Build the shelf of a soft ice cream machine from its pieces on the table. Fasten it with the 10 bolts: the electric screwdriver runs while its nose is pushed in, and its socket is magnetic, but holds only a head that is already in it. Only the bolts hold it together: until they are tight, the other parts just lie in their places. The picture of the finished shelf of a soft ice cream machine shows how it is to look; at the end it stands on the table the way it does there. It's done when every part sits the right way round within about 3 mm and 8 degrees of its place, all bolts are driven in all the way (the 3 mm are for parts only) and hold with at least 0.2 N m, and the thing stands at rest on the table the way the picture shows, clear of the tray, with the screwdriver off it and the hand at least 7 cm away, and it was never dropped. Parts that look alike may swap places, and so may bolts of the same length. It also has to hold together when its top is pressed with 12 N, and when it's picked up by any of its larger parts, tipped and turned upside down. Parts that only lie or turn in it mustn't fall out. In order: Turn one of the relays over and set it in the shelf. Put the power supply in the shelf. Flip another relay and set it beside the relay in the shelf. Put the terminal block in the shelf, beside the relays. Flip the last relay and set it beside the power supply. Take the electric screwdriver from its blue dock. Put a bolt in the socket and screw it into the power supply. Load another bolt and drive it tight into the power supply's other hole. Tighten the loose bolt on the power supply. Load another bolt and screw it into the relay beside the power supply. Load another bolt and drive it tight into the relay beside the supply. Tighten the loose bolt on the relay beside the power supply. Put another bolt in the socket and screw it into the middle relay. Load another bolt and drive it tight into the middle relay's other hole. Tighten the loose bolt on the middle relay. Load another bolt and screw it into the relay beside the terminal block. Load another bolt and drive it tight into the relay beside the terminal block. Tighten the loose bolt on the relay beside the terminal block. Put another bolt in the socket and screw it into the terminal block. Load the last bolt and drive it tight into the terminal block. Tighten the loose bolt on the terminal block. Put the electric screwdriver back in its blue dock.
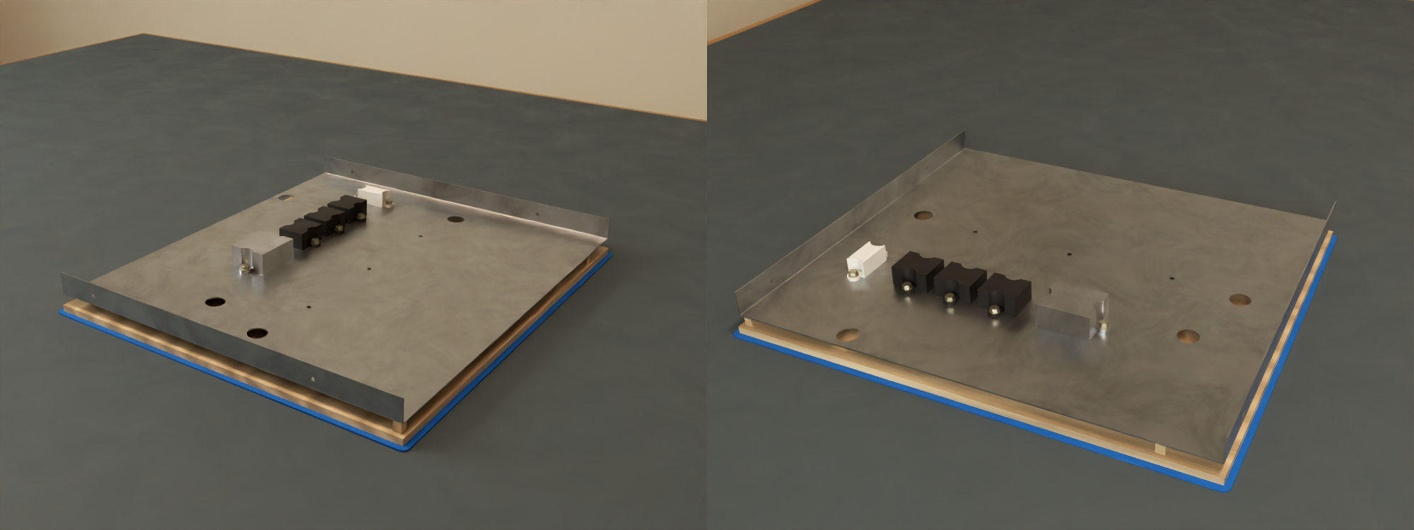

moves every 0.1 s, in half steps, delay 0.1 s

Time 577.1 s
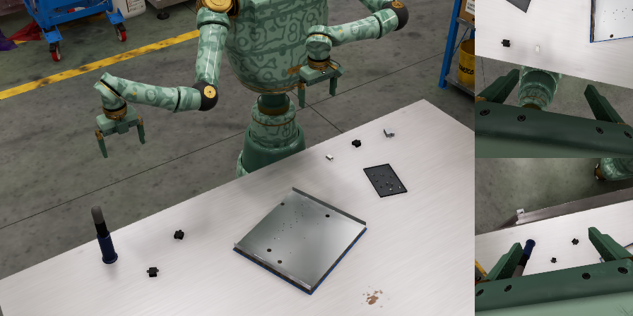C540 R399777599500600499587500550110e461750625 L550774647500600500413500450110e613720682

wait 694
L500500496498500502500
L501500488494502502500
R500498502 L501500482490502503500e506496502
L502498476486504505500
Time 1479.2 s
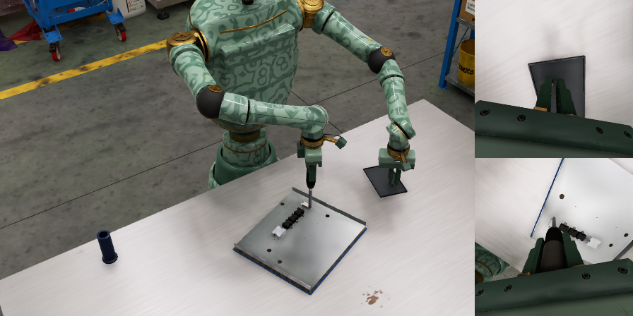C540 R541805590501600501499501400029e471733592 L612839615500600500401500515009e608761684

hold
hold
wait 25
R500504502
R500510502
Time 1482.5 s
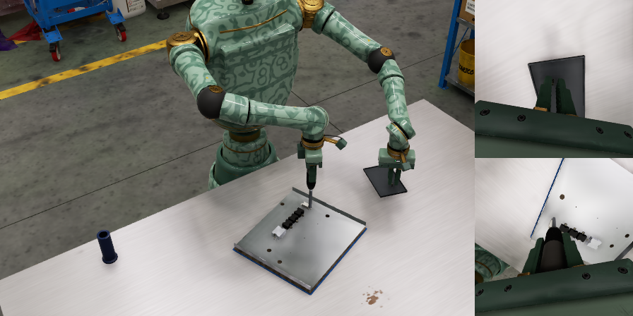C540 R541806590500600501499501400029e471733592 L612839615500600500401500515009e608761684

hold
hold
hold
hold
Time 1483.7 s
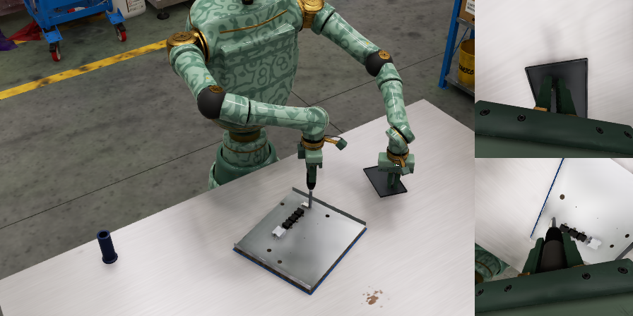C540 R541806590500600501499501400029e471733592 L612843614500600500401500516009e606764682

hold
hold
L500500500500500500503
L500500500500500500503
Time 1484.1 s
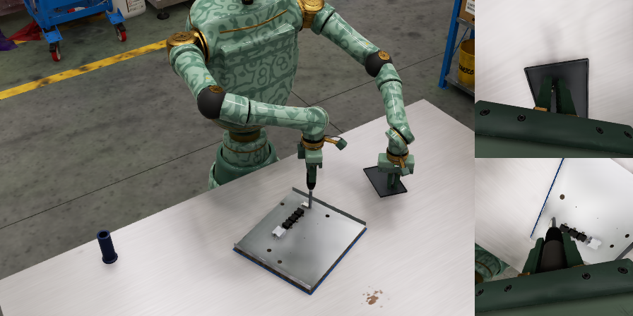C540 R541806590500600501499501400029e471733592 L612844615500600500401500516009e605764682

L500500500500500500497
hold
hold
hold
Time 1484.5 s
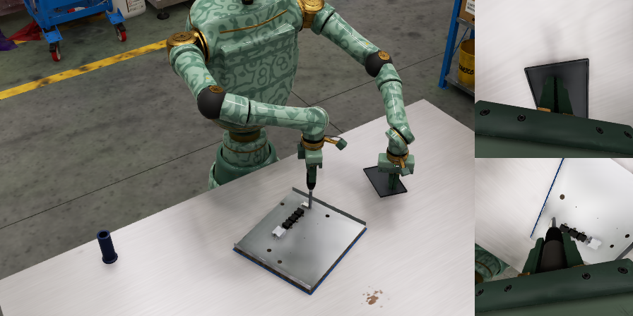C540 R541806590500600501499501400029e471733592 L612844615500600500401500516003e605764682

L500500500500500500495
hold
hold
hold
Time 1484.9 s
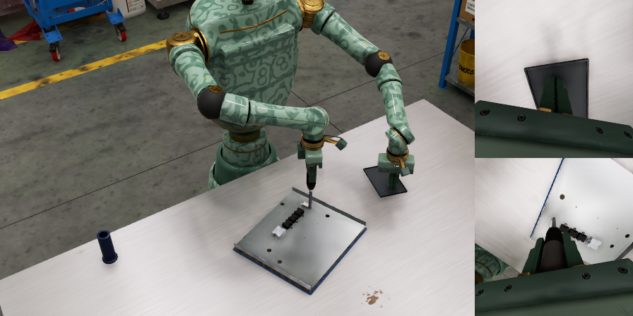C540 R541806590500600501499501400029e471733592 L612844615500600500401500516002e605764682

hold
hold
hold
hold
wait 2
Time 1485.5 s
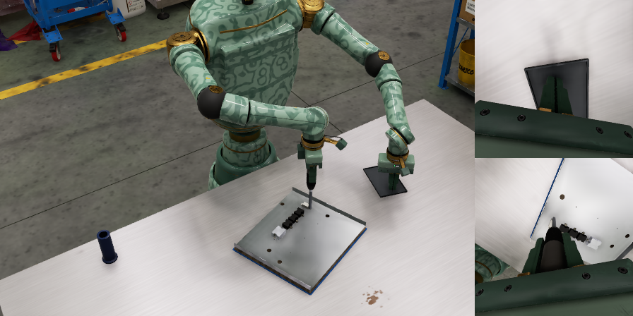C540 R541806590500600501499501400029e471733592 L612844614500600500401500516002e605764682

hold
hold
hold
hold
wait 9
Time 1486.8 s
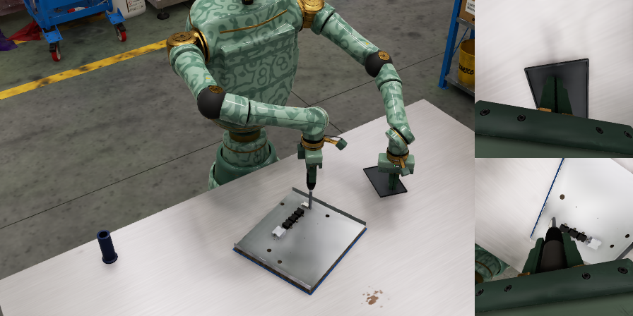C540 R541806590500600501499501400029e471733592 L612844614500600500401500516002e605764682

hold
hold
hold
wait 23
R498496500 L500492502
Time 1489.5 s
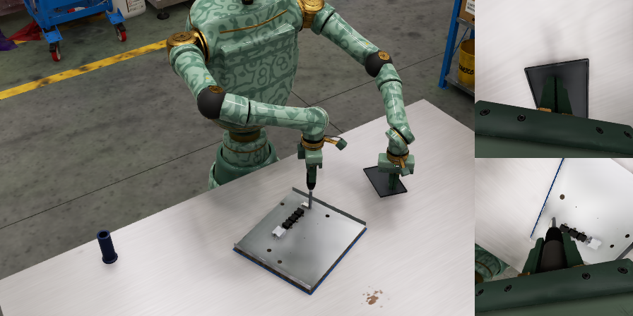C540 R541806590500600501499501400029e471733592 L612844614500600500401500516002e605764682

R498482500 L500480502500502500500
R506464502500500498500 L500474502498522502500
R515446509502500494500 L498474504495550508500
R543456523509500485500 L499482508491566509500
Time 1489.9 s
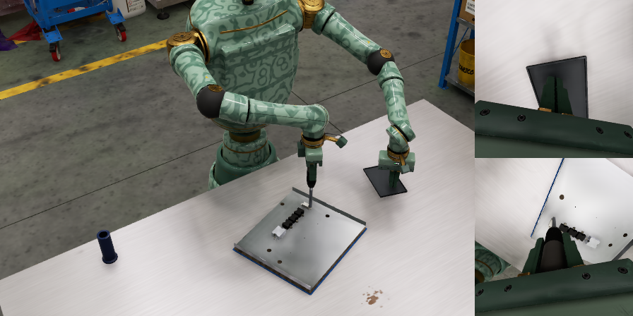C540 R542802590501600501499501400029e471731592 L612841615499600499403500523002e607762684

R578478537514500475500 L499490508489572509500
R595492548518500469500 L499494508487572509500
R599492551520500465500 L497496508486572507500
R599490553520500463500 L497496508486572507500
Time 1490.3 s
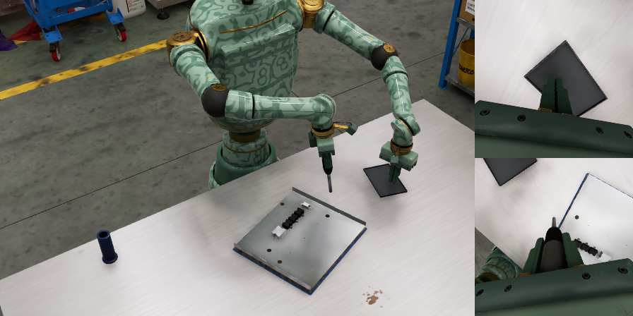C540 R556797597517598511500511401029e475734594 L612838616491599494428497569002e611760688

R599492553518500463500 L497498508484572505500
R595496550518502465500 L499498508480572505500
R587502546516502469500 L499500510480572505500
R566510536511500479500 L499498510478572503500
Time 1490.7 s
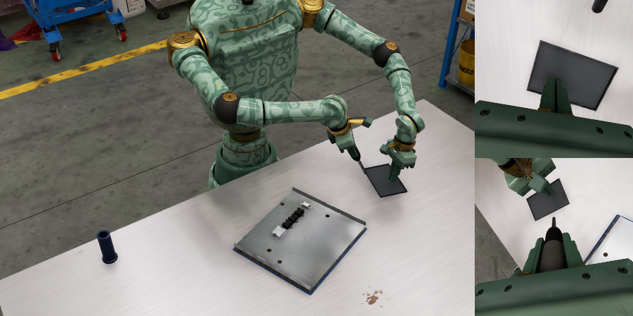C540 R578796608542588524504525403029e483744598 L612838618482598489475506597002e614760692

R539518523505500488500 L499496508476570500500
R517516511 L499496508474570500500
L498498506474570500500
R500500502 L497498508472568498500
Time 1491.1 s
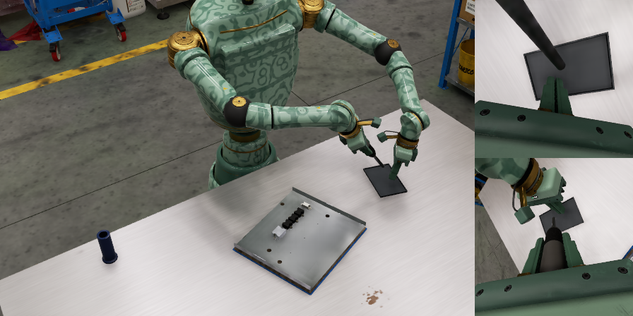C540 R588799613550582528507529404029e488750603 L612838620473595484528524593002e615761696

L499498510470568498500
L499498510468568498500
L499498508466566496500
L497498508464566496500
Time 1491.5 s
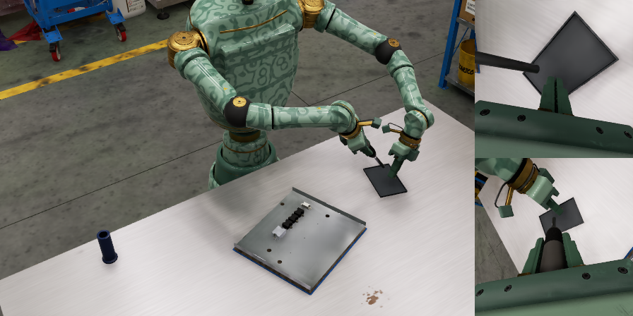C540 R588799613550582528507529404029e488750603 L612837621465591480570540559002e616762699

L497496510464566496500
L497496510462564494500
L499496508460564491500
L499498508460562491500
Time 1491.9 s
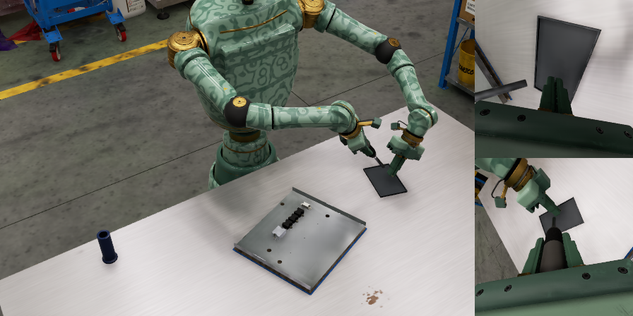C540 R588799613550582528507529404029e488750603 L611837623457586475588546507002e617763702

L499496508458562491500
L497496508456562491500
L497496508457560489500
L497492508455558489500
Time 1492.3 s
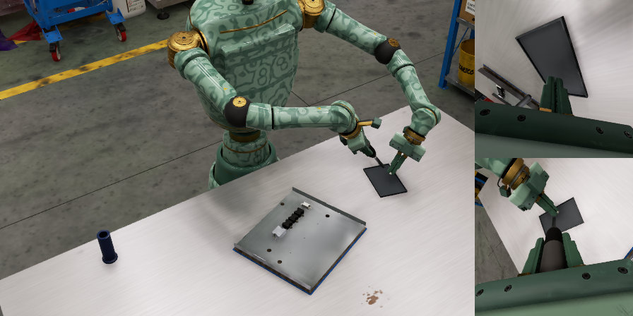C540 R588799613550582528507529404029e488750603 L611836625449581470581534452002e617765704

L495490508453556489500
L494488504461546489500
L490484499474530492500
L490486499488514497500
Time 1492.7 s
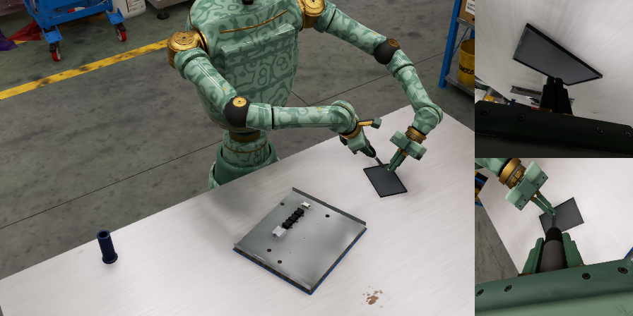C540 R588799613550582528507529404029e488750603 L611835626443575467556506417002e617766706

L496492500496504500500
hold
hold
hold
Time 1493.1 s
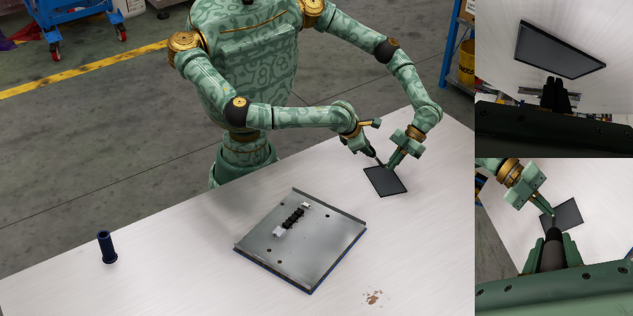C540 R588799613550582528507529404029e488750603 L610833625442574466550500414002e617766707

hold
hold
hold
hold
L498498500500502500500
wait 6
L500500502
hold
hold
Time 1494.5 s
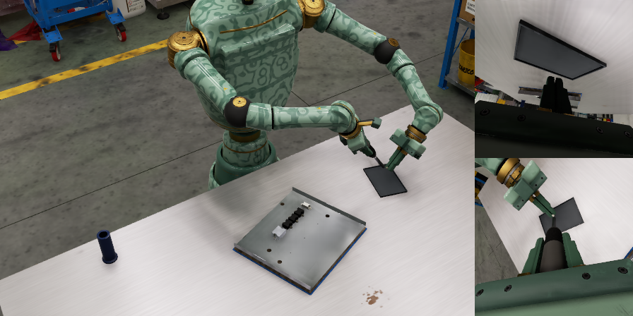C540 R588799613550582528507529404029e488750603 L610833625441574467550500413002e617766706

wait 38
L498498500
L492496497
L488492495498500498500
L488492495
L490490497
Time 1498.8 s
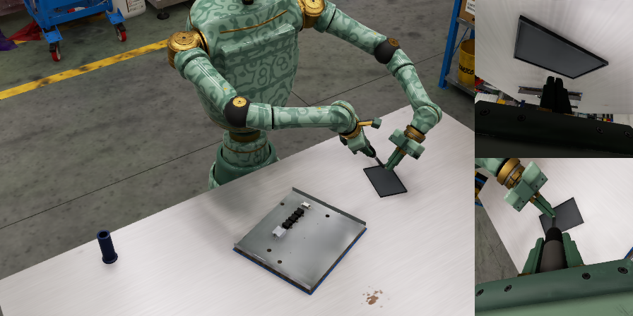C540 R588799613550582528507529404029e488750603 L608832625442574466550500413002e617766707

L494492500
L498494500
L498496500
L498496500
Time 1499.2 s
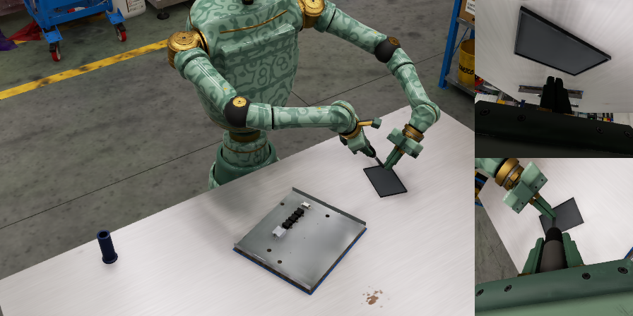C540 R588799613550582528507529404029e488750603 L607831624442574466550499413002e618765707

hold
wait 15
L498498500
L496498500
hold
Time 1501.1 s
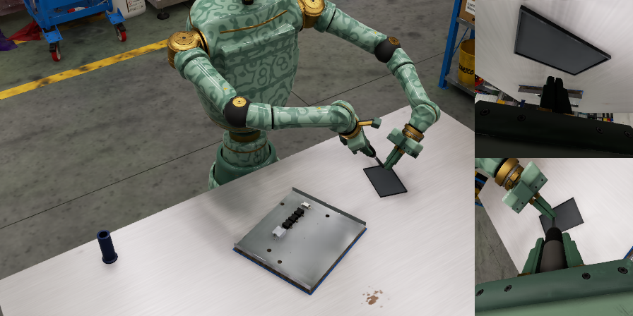C540 R588799613550582528507529404029e488750603 L607831624442574466550499413002e618765707

hold
L498494500
L496492500
L494490498
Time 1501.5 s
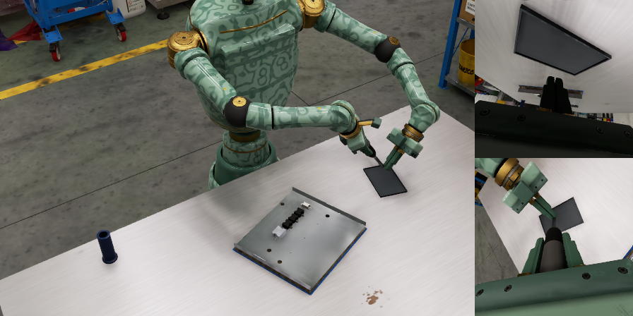C540 R588799613550582528507529404029e488750603 L607831624442574466550499413002e618765707

L494490498
L494490498
L494490498
L494490498
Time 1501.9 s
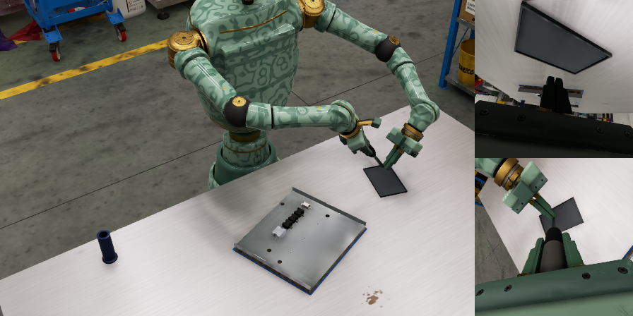C540 R588799613550582528507529404029e488750603 L606830624443575467550499413002e618765708

L494490498
hold
L498496500
L500498500
